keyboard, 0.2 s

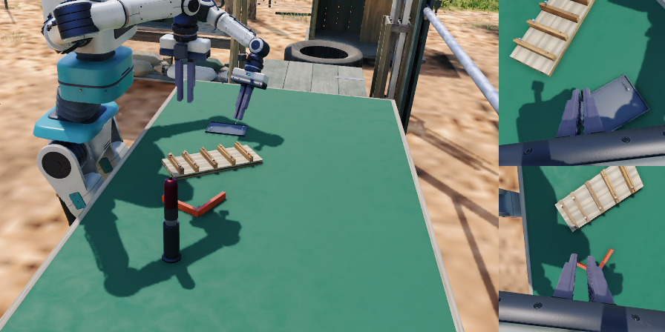R -148 551 1425, 0 100 1, 97 0 -24, 18. L 4 761 1806, -25 86 -45, -88 0 48, 6. Base. Camera 1598, 3 47 88, 100 -6 0

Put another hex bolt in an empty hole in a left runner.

L> a3 r1 s12 i4 e6 l2 x6
